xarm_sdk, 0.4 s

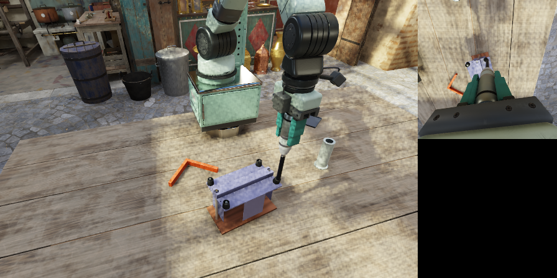R 483 1 282, 0 0 -100, 99 13 0, 33. Camera 873 -292 618, -77 20 -60, 27 96 -3
arm.set_servo_cartesian([483.1, 0.6, 281.8, 180.0, 0.0, 97.4])
arm.set_gripper_position(297)

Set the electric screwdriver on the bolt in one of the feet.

arm.set_servo_cartesian([482.3, 0.4, 276.3, 180.0, 0.2, 97.4])
arm.set_gripper_position(207)
